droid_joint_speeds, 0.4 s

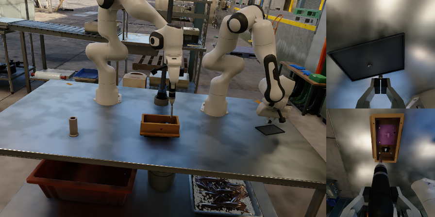R joints 17 3 31 124 0 49 -47, 427 61 1047, 3 8 -100, -99 -10 -4, 34. L joints 9 21 -58 157 46 27 101, 238 657 817, -7 -12 -99, 22 -97 10, 2. Camera 1668 50 1460, -91 -2 -40, -6 99 9

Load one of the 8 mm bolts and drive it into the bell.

[0.16, 0.11, 0.19, -0.01, 0.01, -0.52, -0.62, 0.70, 0.16, -0.23, 0.07, -0.11, -0.50, 0.47, -0.47, 1.00]
